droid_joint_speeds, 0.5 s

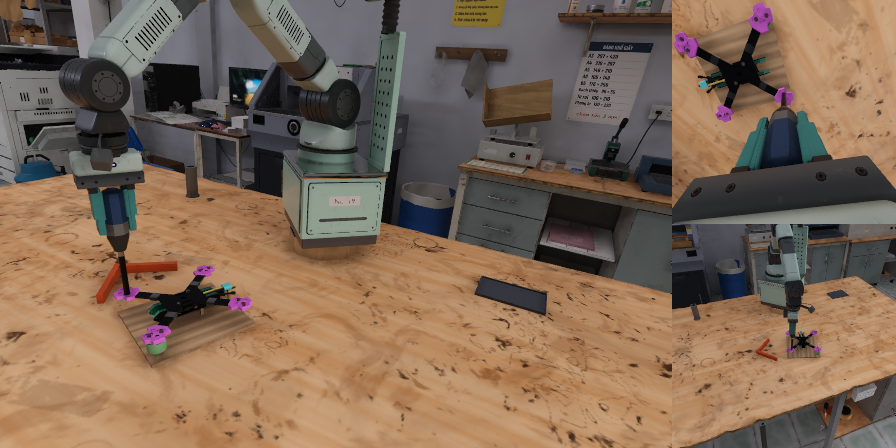R joints -29 44 6 92 -6 45 108, 447 259 950, 0 -1 -100, 94 34 0, 34. Camera 286 953 1220, -29 -88 -37, -96 29 7

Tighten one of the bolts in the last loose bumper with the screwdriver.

[0.00, 0.00, 0.00, 0.00, 0.00, 0.00, 0.00, 0.74]
